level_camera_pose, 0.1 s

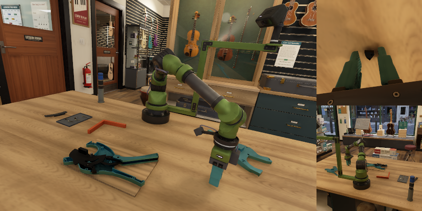R 221 366 420, 0 100 0, 54 0 84, 31. Camera 388, 3 31 95, 100 -9 0
R555592355500600500554500584031

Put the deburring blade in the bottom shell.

R555593355
